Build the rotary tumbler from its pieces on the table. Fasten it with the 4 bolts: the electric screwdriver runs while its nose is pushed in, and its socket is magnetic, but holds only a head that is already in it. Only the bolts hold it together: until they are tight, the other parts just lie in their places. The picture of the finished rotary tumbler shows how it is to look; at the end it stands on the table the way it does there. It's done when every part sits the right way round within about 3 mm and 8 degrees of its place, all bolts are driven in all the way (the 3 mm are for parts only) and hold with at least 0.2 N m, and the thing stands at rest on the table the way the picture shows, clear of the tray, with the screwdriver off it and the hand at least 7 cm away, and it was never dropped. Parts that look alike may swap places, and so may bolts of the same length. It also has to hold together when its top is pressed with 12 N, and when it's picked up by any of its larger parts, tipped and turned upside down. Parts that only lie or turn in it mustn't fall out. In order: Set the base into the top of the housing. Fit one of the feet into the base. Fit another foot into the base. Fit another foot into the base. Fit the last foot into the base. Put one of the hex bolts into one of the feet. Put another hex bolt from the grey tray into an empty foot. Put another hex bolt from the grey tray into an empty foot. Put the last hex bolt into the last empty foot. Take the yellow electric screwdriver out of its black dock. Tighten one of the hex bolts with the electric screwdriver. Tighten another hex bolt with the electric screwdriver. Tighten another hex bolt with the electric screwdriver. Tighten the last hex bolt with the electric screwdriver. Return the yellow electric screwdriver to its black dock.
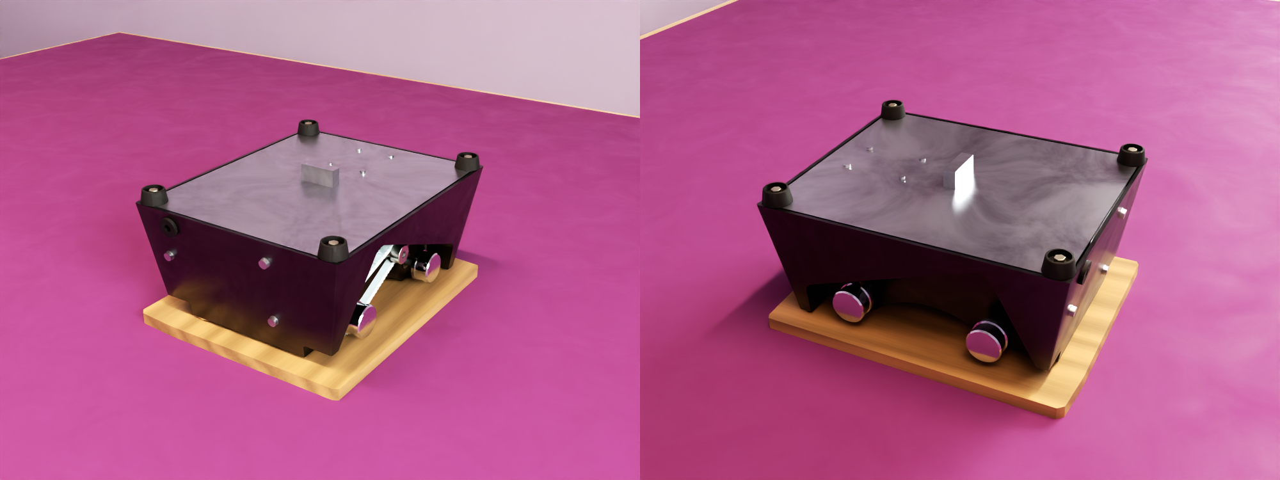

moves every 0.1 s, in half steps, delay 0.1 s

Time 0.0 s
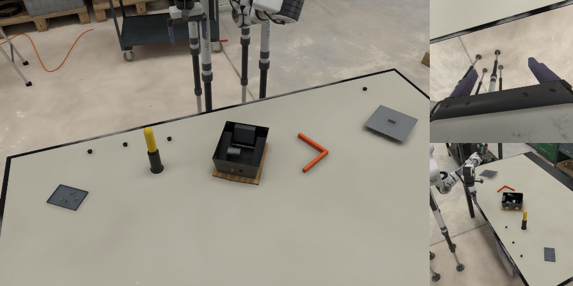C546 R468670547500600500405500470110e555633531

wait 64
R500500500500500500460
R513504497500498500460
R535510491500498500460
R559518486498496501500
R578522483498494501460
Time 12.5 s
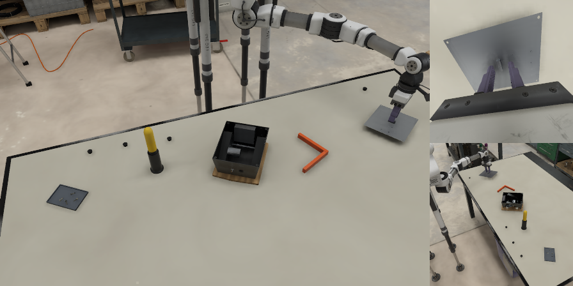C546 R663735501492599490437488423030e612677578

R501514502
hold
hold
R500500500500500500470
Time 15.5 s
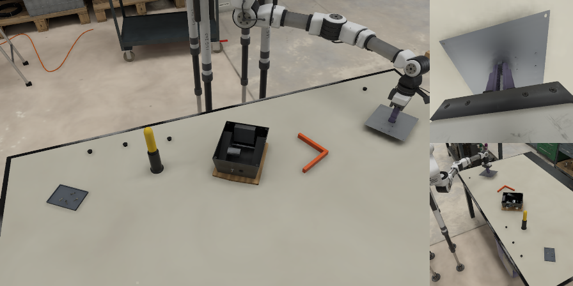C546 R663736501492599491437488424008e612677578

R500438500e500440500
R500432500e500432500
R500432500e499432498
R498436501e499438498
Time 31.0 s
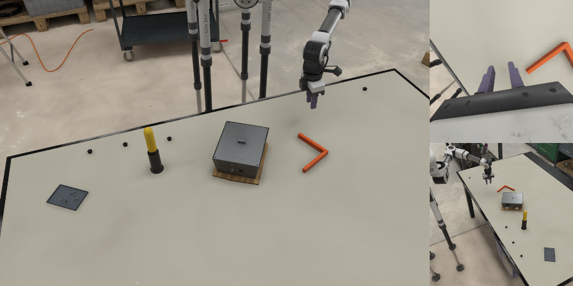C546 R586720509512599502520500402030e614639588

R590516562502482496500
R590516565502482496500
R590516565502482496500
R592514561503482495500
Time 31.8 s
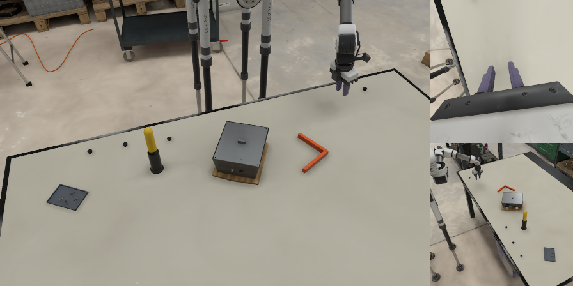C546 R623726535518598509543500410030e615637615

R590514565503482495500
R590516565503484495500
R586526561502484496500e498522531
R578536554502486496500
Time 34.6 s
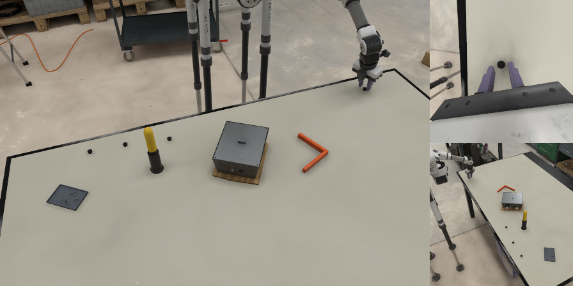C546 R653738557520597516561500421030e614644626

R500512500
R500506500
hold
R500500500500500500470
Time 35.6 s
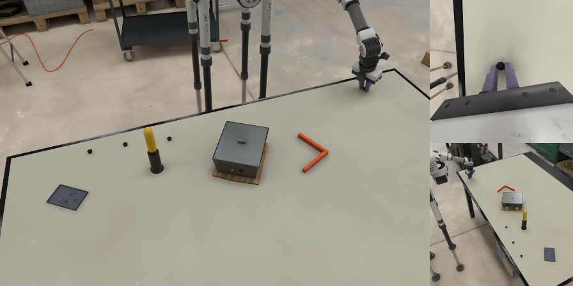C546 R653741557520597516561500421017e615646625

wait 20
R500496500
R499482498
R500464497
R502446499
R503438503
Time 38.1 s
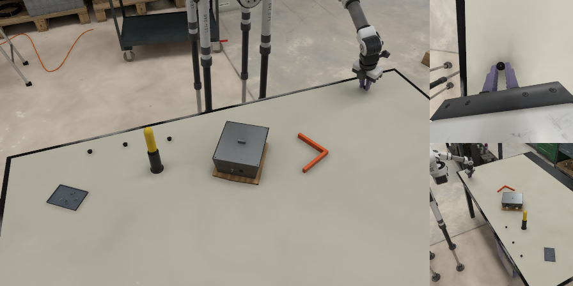C546 R653737556520597516561500420017e614644626

R501446504
R500462503
R500482500
hold
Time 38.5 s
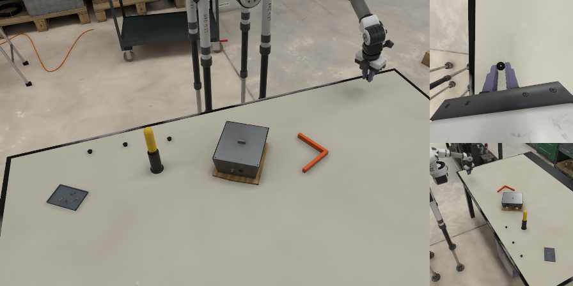C546 R653727557520597516561500420017e613637627

hold
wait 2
B500498500
B500496500
B501492500
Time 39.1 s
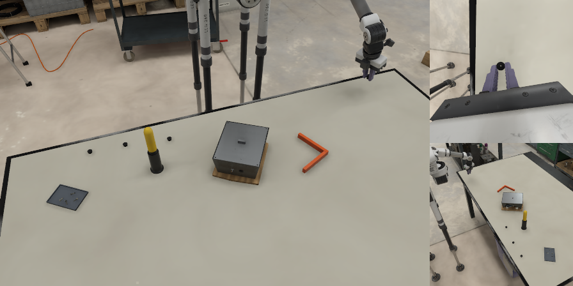C546 R653726557520597516561500421017e613637627

B501489500
B502485500
B502482500
B502478500
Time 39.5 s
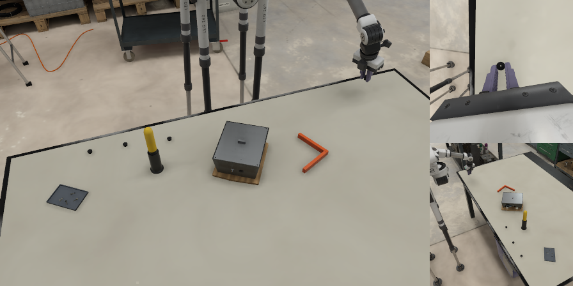C546 R650726555520597516561500421017e609637626

B502475500
B502473500
B503470500
B503467500
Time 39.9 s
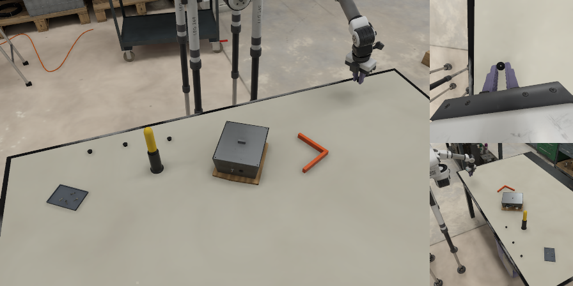C546 R641726552520597516561500421017e600637622

B503465500
B503463500
B503461500
B504458501
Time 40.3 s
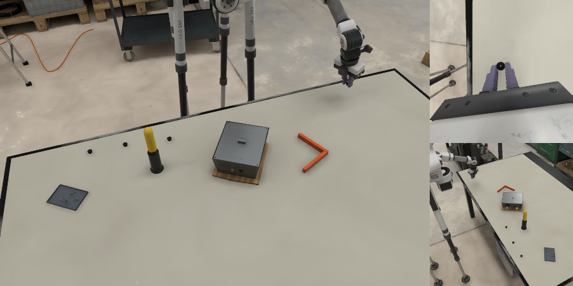C546 R628726546520597516561500421017e587637617

B504456501
B504455500
B504454500
B504453500
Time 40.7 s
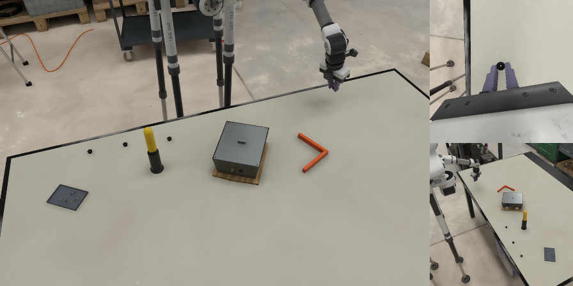C546 R611726540520597516561500421017e571637610

B505453500
B504452500
B504452500
B504451500
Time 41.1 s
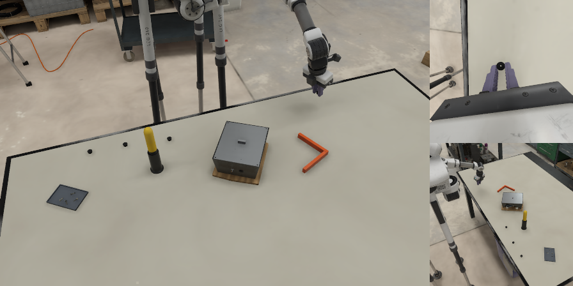C546 R594726532520597516561500421017e553637603

B505452500
B505452500
B504453500
B504454500
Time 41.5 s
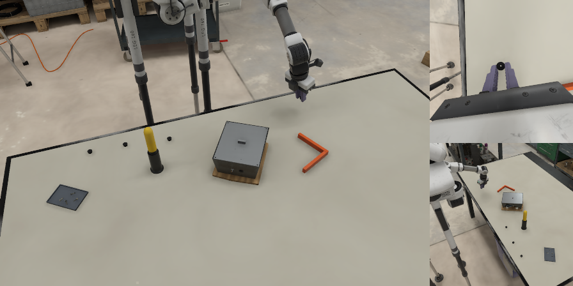C546 R575726525520597516561500421017e535637595

B504455501
B504457501
B504458500
B504460500
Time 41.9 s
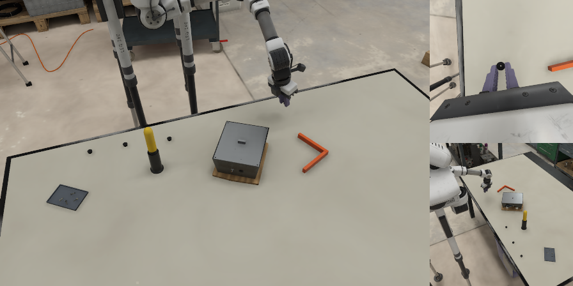C546 R558726518520597516561500421017e518637588

B503462500
B503465500
B503467500
B503469500
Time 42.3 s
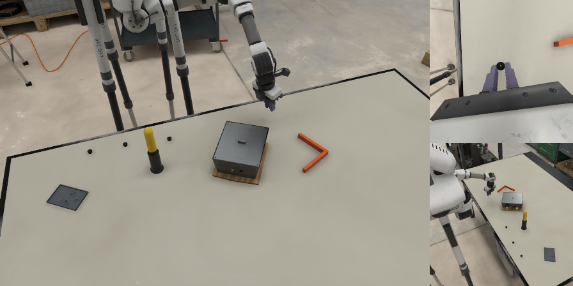C546 R544726512520597516561500421017e503637582

B502472500
B502475500
B502479500
B502482500
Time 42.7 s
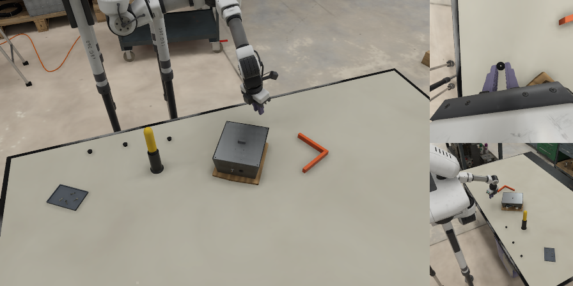C546 R534726508520597516561500421017e493637577

B501485500
B501488500
R500500500 B501491500
B501494500
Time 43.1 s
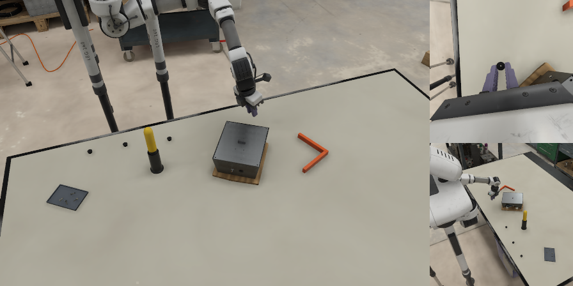C546 R527726505520597516561500421017e487637575

hold
hold
hold
hold
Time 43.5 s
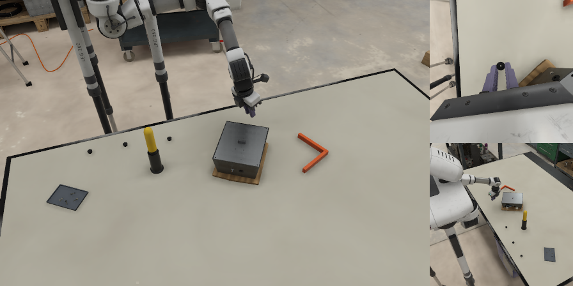C546 R526726504520597516561500421017e485637574

hold
hold
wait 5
R500496500498500501500
R500484494497498505500
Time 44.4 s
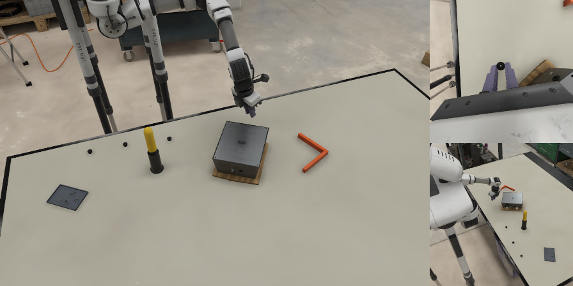C546 R526726504520597516561500421017e485637574

R501472486491494511500
R504468470481486524500
R508468457469480534500
R510474447461476541500
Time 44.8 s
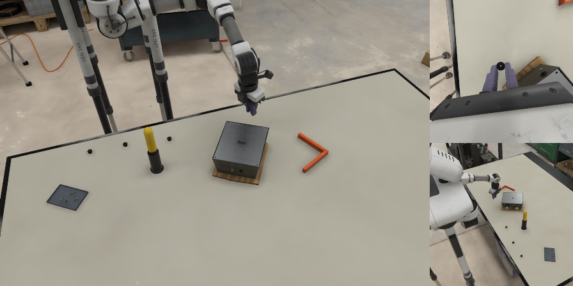C546 R526721500508599507566500425017e485637575

R508478445459476541500
R508480445457476539500
R508480445455476536500
R508480445453476535500
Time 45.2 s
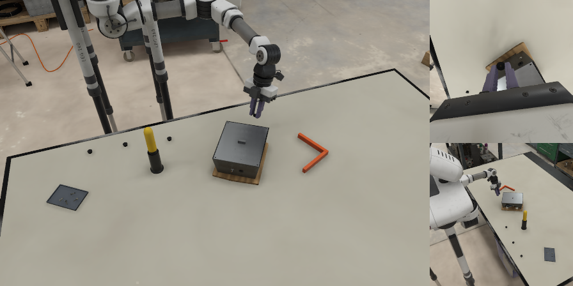C546 R528716489481596477578500437017e486648575

R510478447452476533500
R510480447449476530500
R510486447450474527500
R508498451454476523500
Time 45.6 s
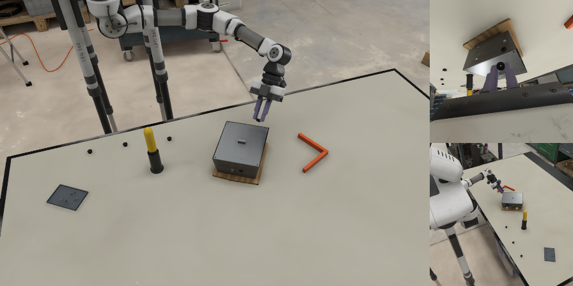C546 R530712478469576443587500451017e485661575

R506510458462482520500
R502520475475490511500
R500524487
R497516497
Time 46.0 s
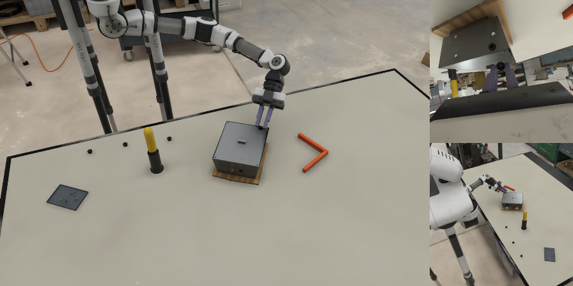C546 R531714471468557424592500461017e483674575

hold
hold
hold
hold
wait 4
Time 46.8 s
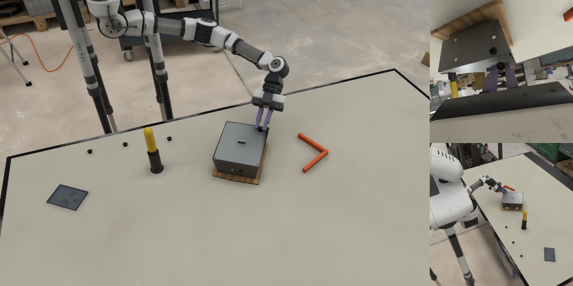C546 R531715471468557424592500461017e482676575

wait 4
R500504500
R501506502500498500515
R501506502500498500513
hold
hold
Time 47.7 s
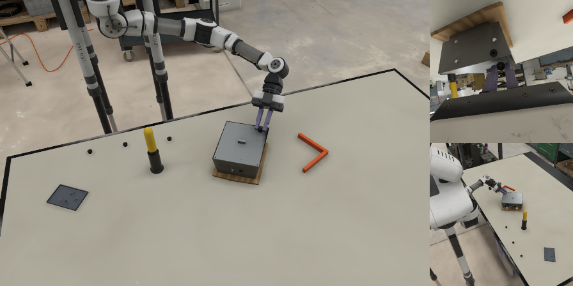C546 R531716471469557424592500462017e482676575

hold
hold
R500500500503500500500
R500498500509500498500
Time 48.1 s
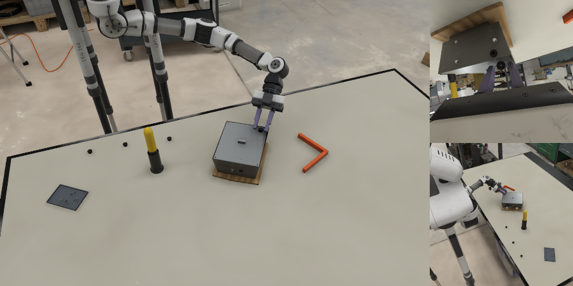C546 R531716471469557424592500462030e482676575

R500496500518500493500
R500496500532500485500
R500498497544502481500
R499500496551500477500
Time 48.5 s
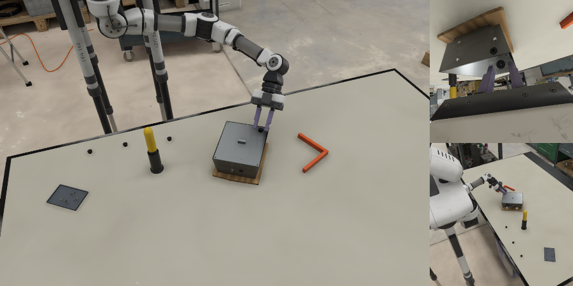C546 R531716471473571435592500462030e484670575

R499502496554500477500
R499504498556500476500
R500504497556500476500
R500504497556500476500
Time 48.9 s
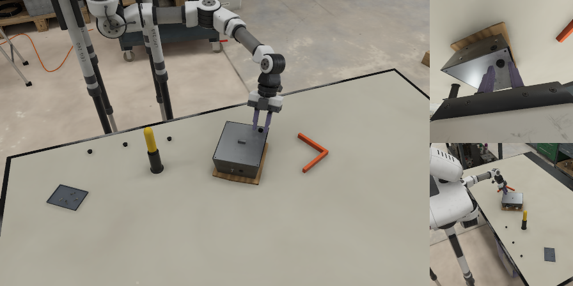C546 R531716470486593466592500461030e488653565

R500504497556500476500
R499504498554500477500
R500506500548500480500
R500504500537500484500
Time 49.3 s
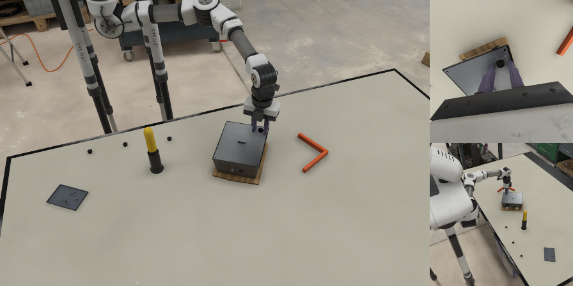C546 R531717469502600504592500461030e488641548

R501504502525500489500
R501502502513500494500
hold
hold
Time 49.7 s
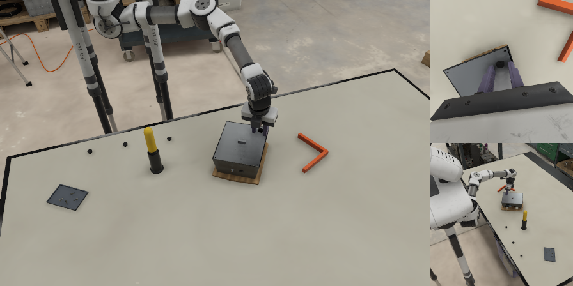C546 R531718470508598519592500462030e486639537

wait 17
R500502500
R498504501500500500470
hold
R500502500
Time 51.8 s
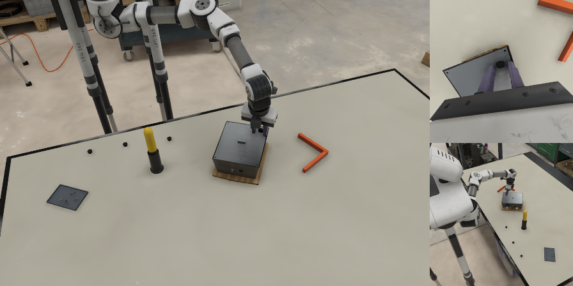C546 R531719470508598519592500461030e486639537

hold
hold
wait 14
R500498500498500501508
R500488500493500504500
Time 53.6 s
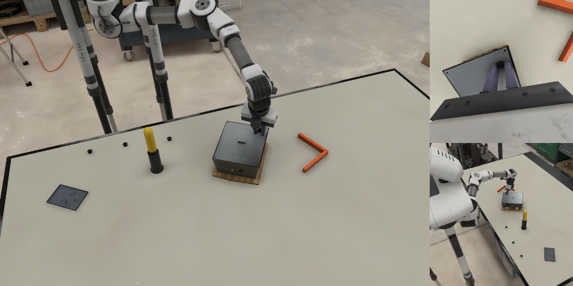C546 R531719470508598519592500461016e486639537

R501482502481500508500
R504484502466500516500
R508490503453500522500
R511494504444500524500
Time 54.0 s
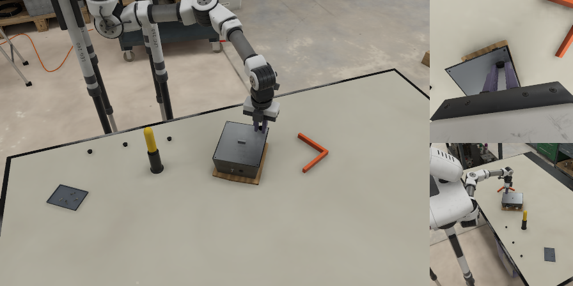C546 R531716470501600503592500461016e487639544

R511494504441500524500
R510496505440500525500
R510498505440500525508
R511498507441498527500
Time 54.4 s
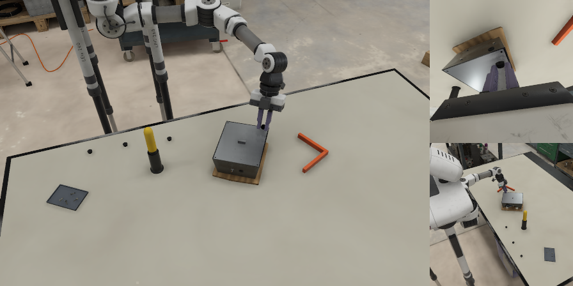C546 R534715471485592463592500461016e488649562

R510496505443500525500
R510498505446500523500
R508502506453500519500
R505510506469500513500
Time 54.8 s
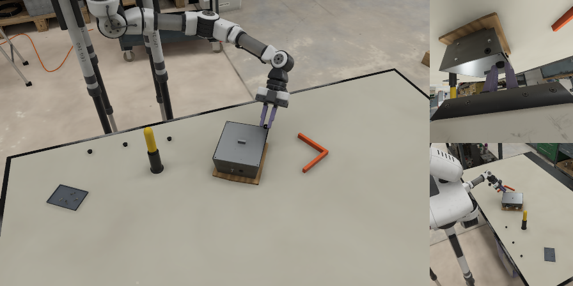C546 R535714472472570434592500461016e485667572

R504514505482500507500
R501514502
R501510502
R501508502
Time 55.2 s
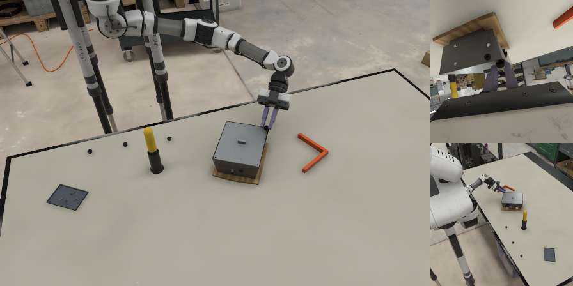C546 R536716473469557424592500461016e483675572

R501510502
hold
hold
hold
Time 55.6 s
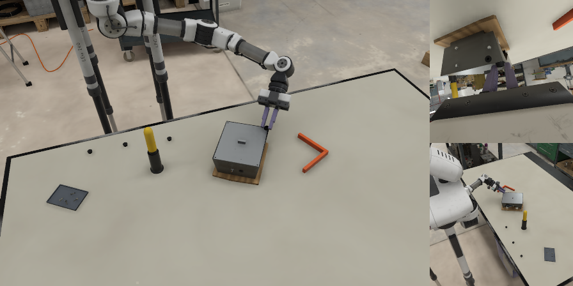C546 R537717473469557424592499461016e483675572

hold
R499504498501500502515
R499504498501500502514
hold
R500502497502500499500
R500500500
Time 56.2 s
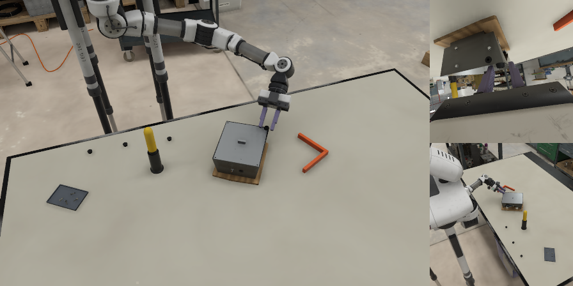C546 R537717473468557424592500461031e483676572

hold
hold
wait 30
R500496500
R500482500
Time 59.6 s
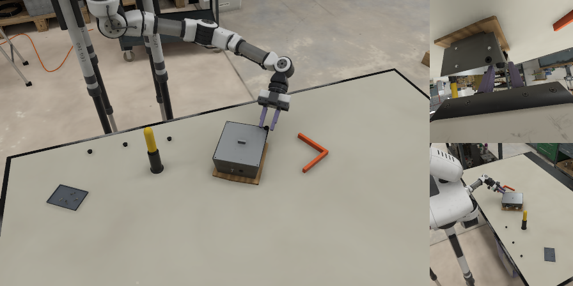C546 R537717473468557424592500461030e483675572

R494464502502502499500
R469450503512506495500
R439450505522510489500
R411470510531514484500
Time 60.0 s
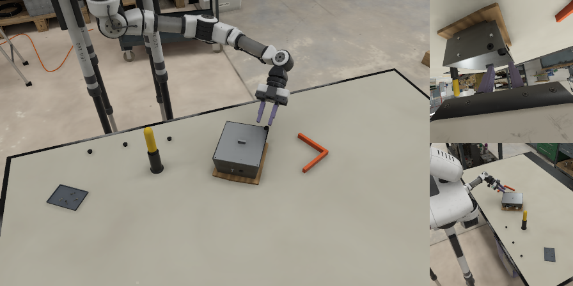C546 R533710474468562428591500459030e484672574

R397496515535518483500
R391516517538518480500
R389526518537518479500e500430521
R389528518536518477500
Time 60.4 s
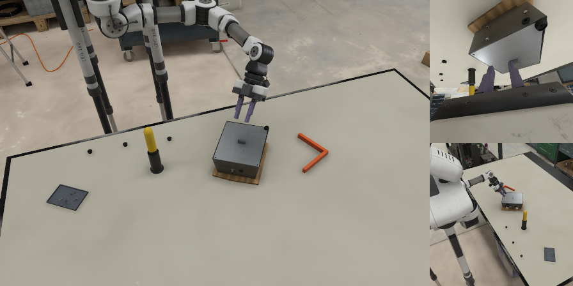C546 R515709476470579446587499450030e483659583

R391526517534520479500
R394524517533518477500
R393526520533518477500
R392526519533518474500
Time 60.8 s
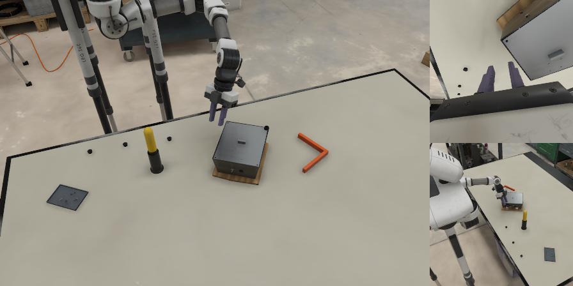C546 R490715480480595474579499439030e484645583

R392524516532518473500
R394522514529518472500
R397524515528516474500e509460408
R400532515526516472500
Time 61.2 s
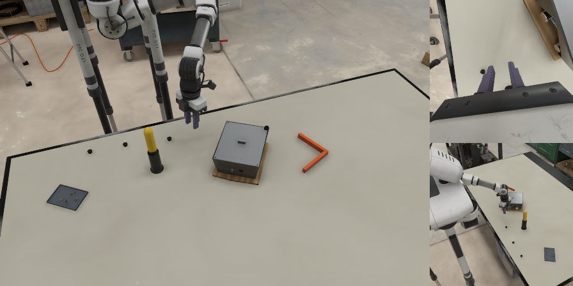C546 R470719483495600494572499430030e485632571

R404542514525516474500
R414554513522514476500
R430560510519512479500
R457558508512508487500
